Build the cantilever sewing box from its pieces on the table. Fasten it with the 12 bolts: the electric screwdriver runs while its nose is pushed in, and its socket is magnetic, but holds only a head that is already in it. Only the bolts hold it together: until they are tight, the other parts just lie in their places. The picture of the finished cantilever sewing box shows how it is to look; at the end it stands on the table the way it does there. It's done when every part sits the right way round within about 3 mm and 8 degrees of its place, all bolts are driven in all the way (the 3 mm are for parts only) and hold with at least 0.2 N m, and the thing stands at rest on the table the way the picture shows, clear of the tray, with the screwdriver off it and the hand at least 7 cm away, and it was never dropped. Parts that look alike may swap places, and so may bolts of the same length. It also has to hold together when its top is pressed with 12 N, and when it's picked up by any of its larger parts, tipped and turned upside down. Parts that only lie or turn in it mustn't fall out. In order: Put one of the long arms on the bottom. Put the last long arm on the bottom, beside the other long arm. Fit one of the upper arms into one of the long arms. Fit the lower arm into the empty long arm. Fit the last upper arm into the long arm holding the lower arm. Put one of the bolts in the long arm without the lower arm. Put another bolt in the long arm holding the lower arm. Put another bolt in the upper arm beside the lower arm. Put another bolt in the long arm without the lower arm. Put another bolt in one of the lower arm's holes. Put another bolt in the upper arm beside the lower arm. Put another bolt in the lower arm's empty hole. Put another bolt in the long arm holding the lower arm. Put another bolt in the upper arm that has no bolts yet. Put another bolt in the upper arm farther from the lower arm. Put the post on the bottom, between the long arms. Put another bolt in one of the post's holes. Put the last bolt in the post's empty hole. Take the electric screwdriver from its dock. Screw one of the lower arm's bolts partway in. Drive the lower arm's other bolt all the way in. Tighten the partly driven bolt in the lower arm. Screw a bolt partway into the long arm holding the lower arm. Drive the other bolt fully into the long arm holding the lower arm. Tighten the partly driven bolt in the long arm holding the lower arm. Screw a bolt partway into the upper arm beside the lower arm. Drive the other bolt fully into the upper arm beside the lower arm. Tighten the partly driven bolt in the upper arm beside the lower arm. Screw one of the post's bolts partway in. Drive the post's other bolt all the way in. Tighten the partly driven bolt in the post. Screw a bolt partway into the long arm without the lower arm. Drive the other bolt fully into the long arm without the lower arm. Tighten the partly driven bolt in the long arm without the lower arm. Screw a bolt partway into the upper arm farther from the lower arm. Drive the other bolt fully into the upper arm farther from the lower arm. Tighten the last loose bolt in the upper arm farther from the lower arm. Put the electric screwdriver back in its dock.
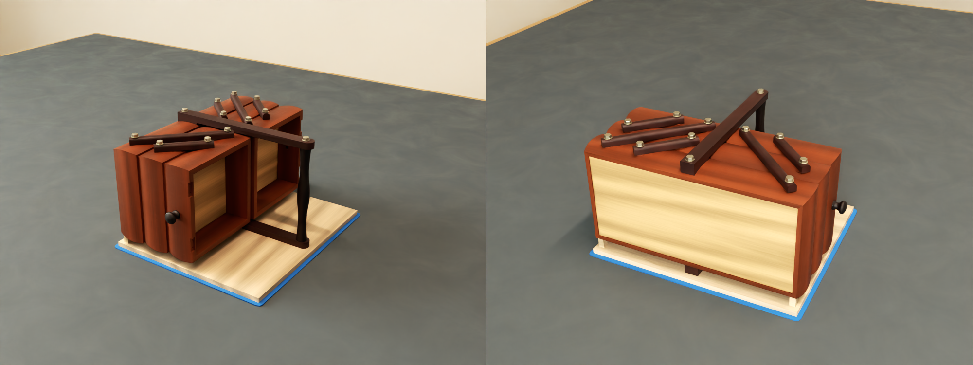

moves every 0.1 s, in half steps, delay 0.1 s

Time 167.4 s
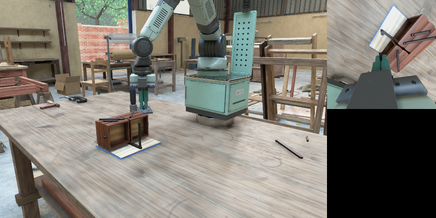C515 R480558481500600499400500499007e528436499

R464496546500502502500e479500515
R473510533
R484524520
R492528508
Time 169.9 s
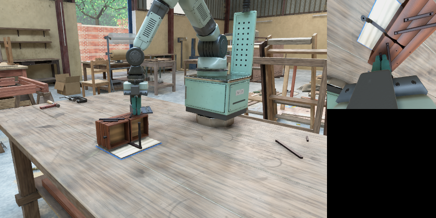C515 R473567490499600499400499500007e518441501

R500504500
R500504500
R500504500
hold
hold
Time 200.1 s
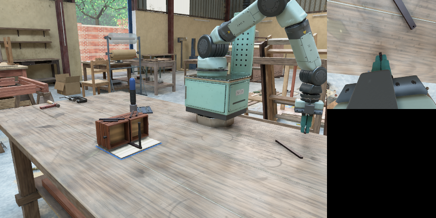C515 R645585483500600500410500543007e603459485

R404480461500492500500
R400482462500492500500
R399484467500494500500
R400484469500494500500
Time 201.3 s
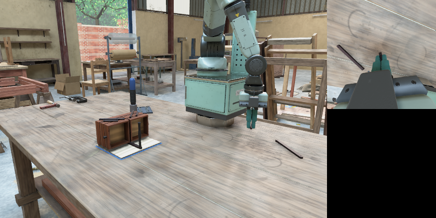C515 R580574465501600499404501528007e551443485

R396484494502494500500
R396484496500494500500
R397484500500492500500e418494544
R394484505500492502500
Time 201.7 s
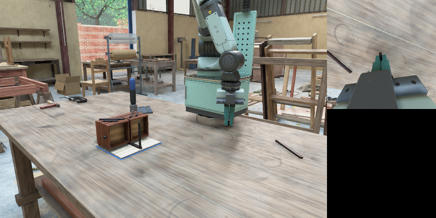C515 R558570464501600500403501523007e534440492

R394484505500494502500
R395484507500494500500
R393484509500492500500e426502561
R396484513500492500500
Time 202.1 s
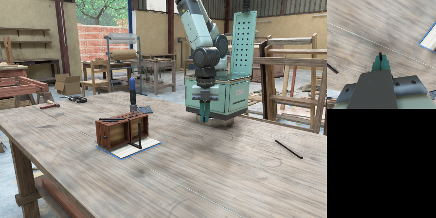C515 R536567466501600500402501518007e518439503

R393486518500494500500
R396486521500494500500
R397484525500494502500
R397484527500492502500
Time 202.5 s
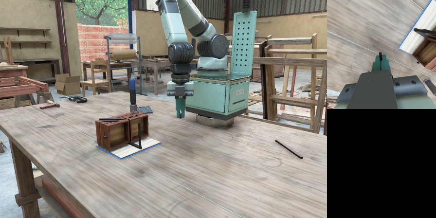C515 R514564469501600500401501513007e505440516

R396484531500492500500e457510568
R397484535500494500500
R402484536500494500500
R408486535500492500500
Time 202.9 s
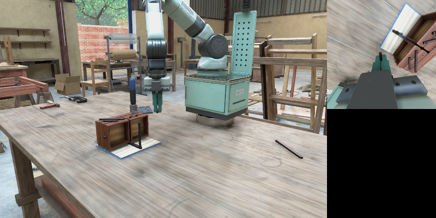C515 R492560476501600500400501508007e496442530

R412486536500494500500e472514556
R420486536500494502500
R426488536500494502500
R438492533500494500500
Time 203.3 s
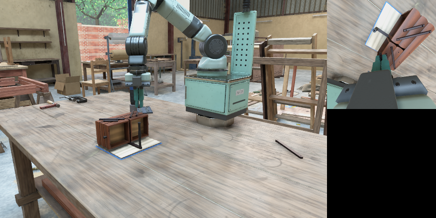C515 R474557484501600499400501503007e490444542

R443496530500496500500
R452502524
R467516516500498500500
R483528508
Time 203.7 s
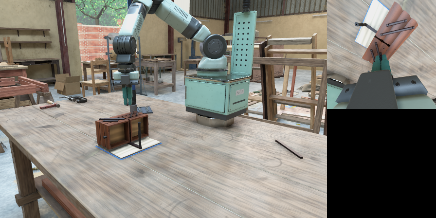C515 R463557489501600499400501501007e488447548

R493530504e485522499
R498526500
R500518500500500502500
R500512500
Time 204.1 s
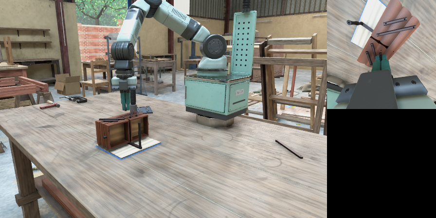C515 R462563490501600499400501500007e485451548

hold
hold
hold
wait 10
R500504500
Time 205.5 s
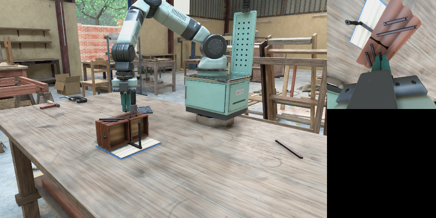C515 R462564490500600499400500500007e484452547

R498512500
R498518500
R500516500
R500510500
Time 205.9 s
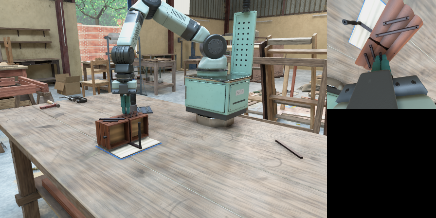C515 R462566490500600500400500500007e484453547

R500508500
R500506498
R500506500
hold
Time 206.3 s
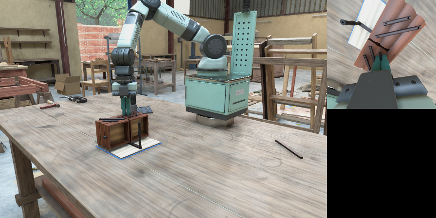C515 R462568490500600499400500500007e483454546

hold
R500502500
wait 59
R500502500498500500505
hold
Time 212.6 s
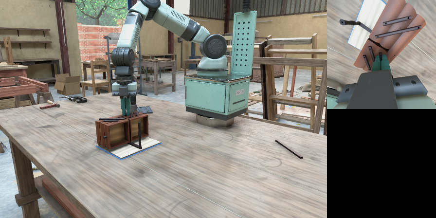C515 R462568490500600500400500500007e483454546

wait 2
R500500500
R500488500
R500472500
R500448508500502500500
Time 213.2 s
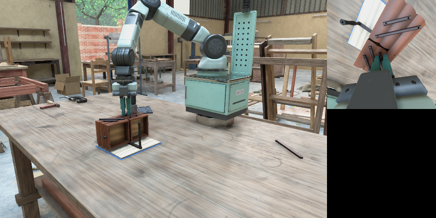C515 R462567490500600499400500500012e483453547

R500428516500508500500
R502418534500518500500e536446547
R502414553498526499500
R502412569498532499500
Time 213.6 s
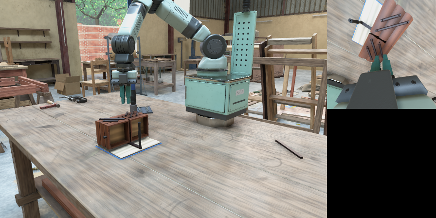C515 R462554494500600499400500506012e489445552

R501416574496534501500
R502424578496536501500
R502430584496538501504
R503438588494540501500
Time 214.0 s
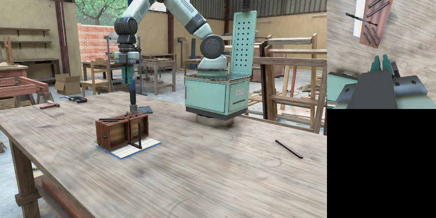C515 R462536509499600496405500530012e503431565

R502446594492540502500
R501456598493540504497
R501464605493542506500e577468537
R501480605491540506500
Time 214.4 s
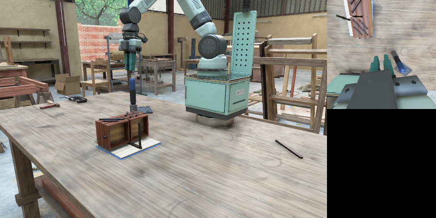C515 R462524529495600492418500557014e520421574

R500494611492540508500
R499510607492536508500
R501522607492534510500
R501536605493530512500
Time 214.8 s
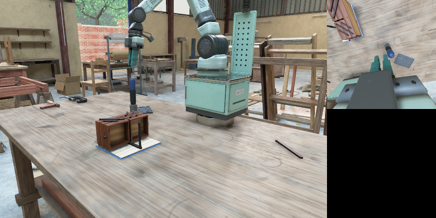C515 R462522551486598488437500578013e532417580

R499546599495528512500
R498558595495524512500
R499566591495522512500
R502572584495518512500
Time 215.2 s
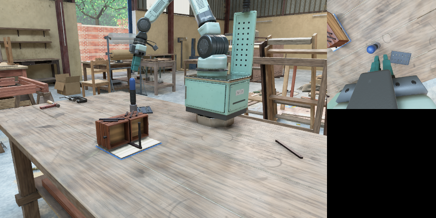C515 R462532573475596487455500589013e535419589

R501576580495518512500
R501578574497514511500
R501582572497512511500
R499584566497510511500
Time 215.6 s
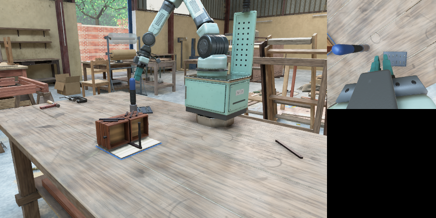C515 R462548590466593487466501594013e530427602

R500582558498508511500
R500576549498506509500
R499572546498504509500
R499564537499504506500
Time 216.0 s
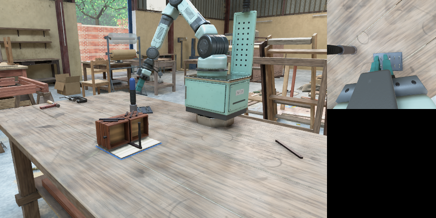C515 R462565602459590487472501596013e524440614

R499560531499504506500
R499554523
R499548515
R499538506
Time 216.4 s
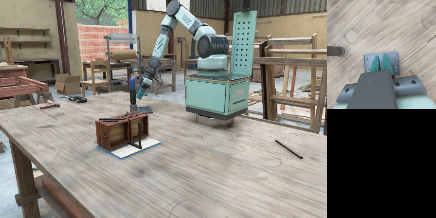C515 R462578609455588487474501597013e521452622

R500530502
R500522500
R500516500
hold
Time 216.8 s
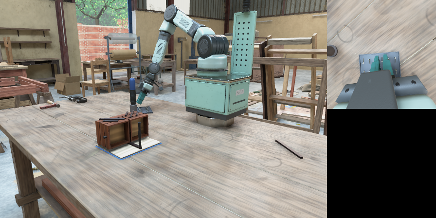C515 R462585610455588487474500597013e518457624

R500502500
hold
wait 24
R500502500499502504500
R500504500498504511500
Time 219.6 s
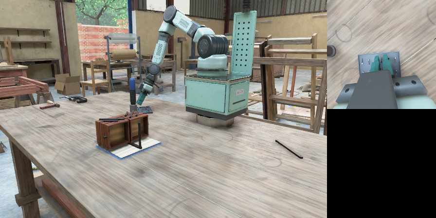C515 R462586610455588488474500597013e517458624

R502506500496508519500
R501506498494510526500
R503508497493512531500e523540534
R502506500495512530500
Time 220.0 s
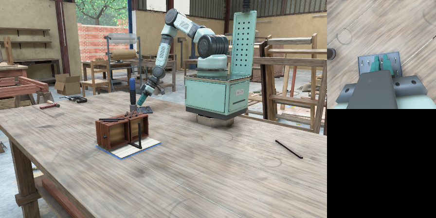C515 R462587610443581488479500598013e520462628

R502506500496510526500
R502506500495510524500
R501510498496508517500
R502516500498504511500
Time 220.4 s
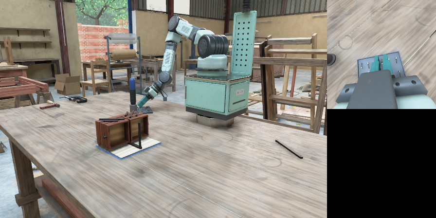C515 R462588610428568491487500599013e524471635

R500518500499502506500
R500512500
R500508500
R500506500e508510506
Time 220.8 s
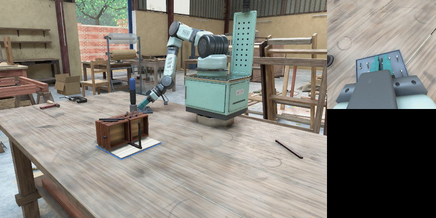C515 R463591609424564492489500599013e525477637

R500506500
hold
hold
hold
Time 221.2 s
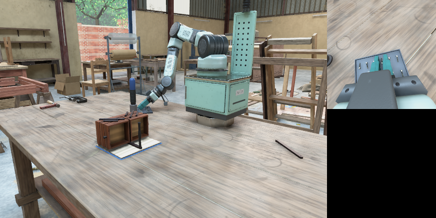C515 R463592610424564492489500599013e527479638

hold
hold
R500502500500500500496
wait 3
R501502498500500498497
hold
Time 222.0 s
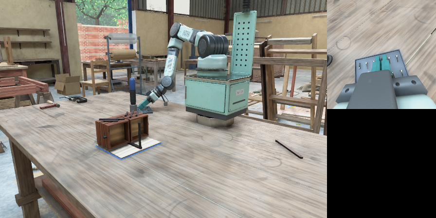C515 R462592610423564492489500599007e527479638

R500502500
hold
hold
R500502500500500500500
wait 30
R500492500
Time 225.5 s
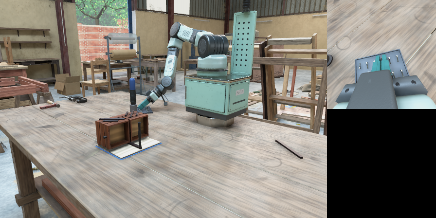C515 R463592610423564492489500599006e527479638

R500478500
R496456493501500496500
R490438484502500489500
R480428468502502481500
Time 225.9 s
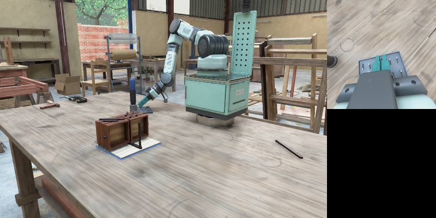C515 R462586609425566492489500599006e527473636

R470428454503502470500
R465428441504504464500
R465428432503506460500
R467434430503506460500
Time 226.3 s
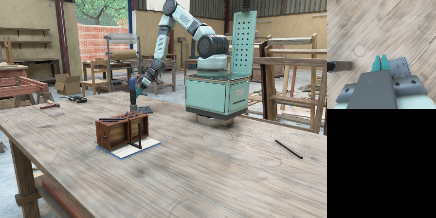C515 R456571598441580495492500600006e516449617

R467436430503506460500
R465438424503508460500
R464442420501510461500
R465446416501510463500
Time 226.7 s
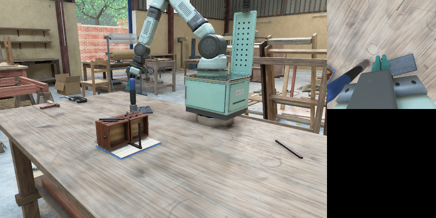C515 R449557583465594498497501600006e509431585

R468448411501512463500
R472456408499512463500
R475460405499514463500
R477468405497514464500
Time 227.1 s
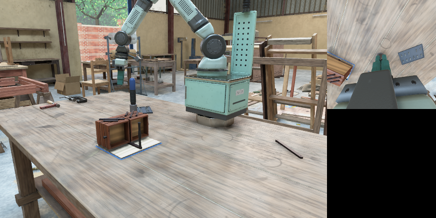C515 R443547563492600499506501600006e504429560

R478472398495514464500
R480480398496516466500
R481484394494516468500
R484492391493518471500
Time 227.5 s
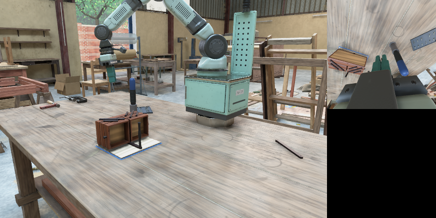C515 R438541542517599497517501599006e497436549

R488496390493518473500
R490502389494518475500
R491506387492520477500
R494514390493520481500
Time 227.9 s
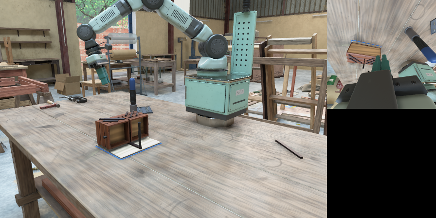C515 R435540519534593489530500595006e488448540

R496520390492522483500
R497524394492520485500
R497526404493520487500
R499530412494518491500
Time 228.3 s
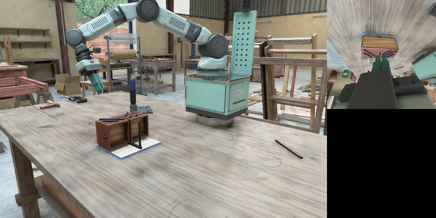C515 R434544496543588479544500590006e482461532

R500532422497516495500
R500534432497514495500
R501536444497512497500
R501540461498508499500
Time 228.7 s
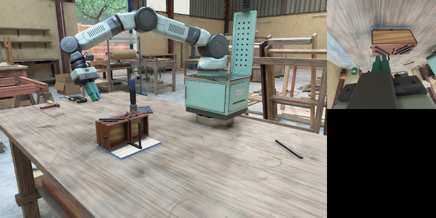C515 R435551480545585472554500584006e480472525

R501538479498504500500
R498536492
R498530499
R500524500
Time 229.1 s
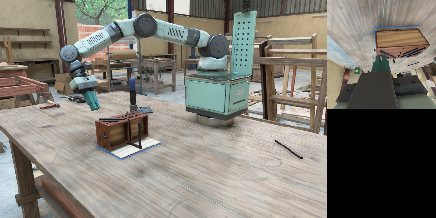C515 R435559476544584470556500583006e479478523

R500516500
R500508500
hold
hold
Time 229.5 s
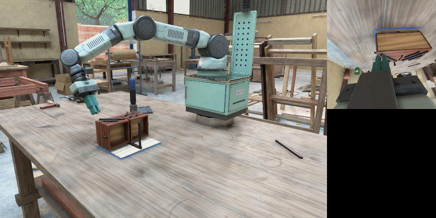C515 R435562476544584470556501583006e478481523

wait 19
R500502500
R504504499
R507504496
R509504494
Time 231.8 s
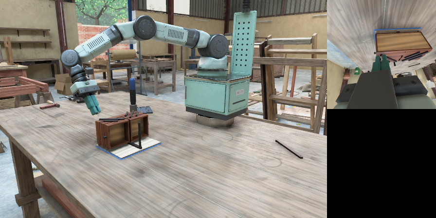C515 R435562476544584470556501583006e478480523

R509506496
R507508496
R505506497
R503506497
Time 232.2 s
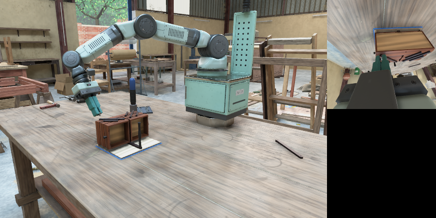C515 R437563475544585470556501583006e479479522

R502504500
R500504500
hold
R498502500
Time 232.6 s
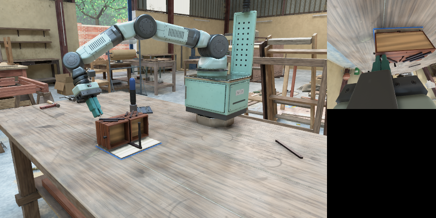C515 R437564475544585470556501583006e479480522

R500502500
hold
R500504500
hold
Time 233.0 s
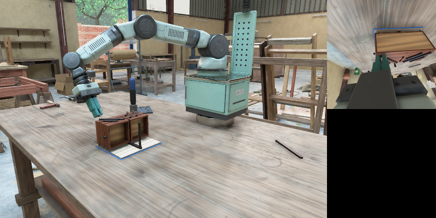C515 R437564475544584470556501583006e479480522

R500500500
hold
hold
hold
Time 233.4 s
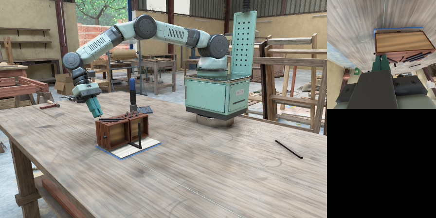C515 R437564475544585470556501583006e479480522

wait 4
R500498500
hold
R500498500
R500498500
hold
R500500500
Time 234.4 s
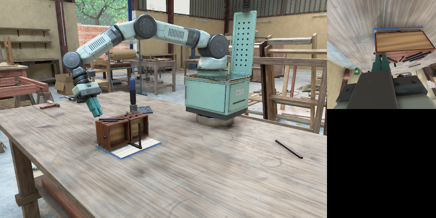C515 R437564475544585470556501583006e479480522

R500502500
R500504500
hold
R500502500
